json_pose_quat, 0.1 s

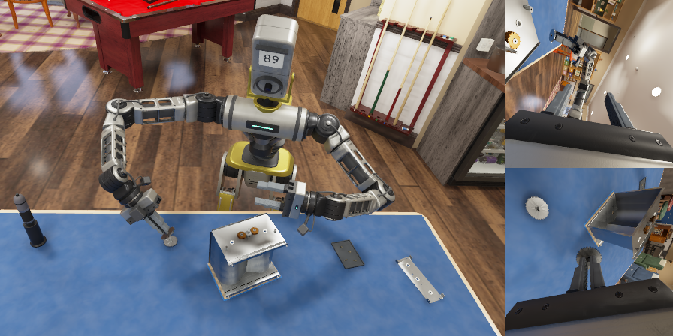R 491 -231 932, 8 68 -73, -23 73 65, 7. L 428 39 1091, 0 -100 0, 11 0 99, 62. Base. Camera 1137 60 1759, -77 -6 -63, -16 98 11
{"right": {"position": [0.491, -0.231, 0.932], "rotation": [0.081, -0.093, 0.925, 0.358], "gripper": 0.007}, "left": {"position": [0.428, 0.039, 1.091], "rotation": [0.706, 0.706, 0.039, -0.041], "gripper": 0.062}, "base": [0.000, 0.000, 0.000]}

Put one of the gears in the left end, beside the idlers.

{"right": {"position": [0.471, -0.188, 0.964], "rotation": [0.115, -0.139, 0.879, 0.441], "gripper": 0.000}, "left": {"position": [0.429, 0.037, 1.090], "rotation": [0.707, 0.705, 0.037, -0.037], "gripper": 0.061}}
